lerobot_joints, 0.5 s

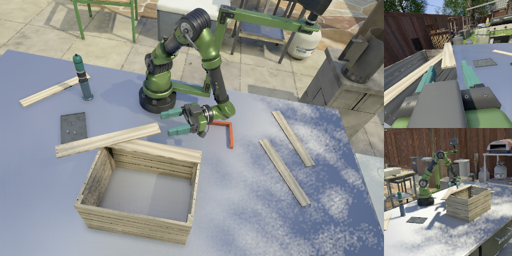R joints -43 31 15 124 -120 137 107, 295 96 203, 50 -87 -1, -87 -50 0, 64. Camera 820 168 840, -64 1 -77, -13 98 12
{"j1.pos": -43.1, "j2.pos": 31.0, "j3.pos": 15.4, "j4.pos": 123.9, "j5.pos": -120.3, "j6.pos": 137.4, "j7.pos": 107.2, "grip.pos": 68}

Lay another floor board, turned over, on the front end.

{"j1.pos": -42.5, "j2.pos": 33.0, "j3.pos": 15.7, "j4.pos": 124.1, "j5.pos": -120.2, "j6.pos": 136.9, "j7.pos": 109.7, "grip.pos": 68}
